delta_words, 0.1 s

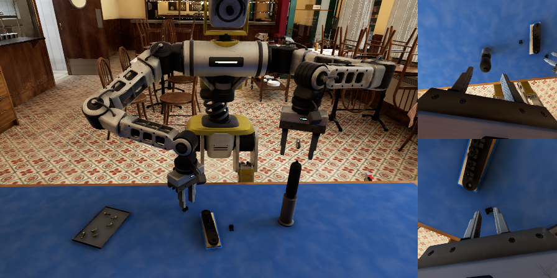R -61 549 666, 0 100 0, -68 0 -73, 28. L 245 343 625, 0 100 0, -95 0 30, 62. Base. Camera 588, 1 44 90, 100 -2 0

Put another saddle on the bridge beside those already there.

R left 10 down 11 away 4 ccw 5 L right 0 B500500500
